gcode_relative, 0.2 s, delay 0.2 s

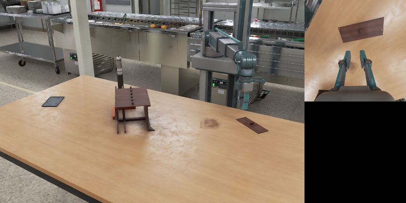R 721 446 109, 0 0 -100, 68 74 0, 26. Base. Camera 2147 845 763, -76 -51 -40, -55 84 -3

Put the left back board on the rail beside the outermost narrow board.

G91 G1 X-0.3 Y2.8 Z-11.8 A-0.1 B0.0 C0.3 S26.0
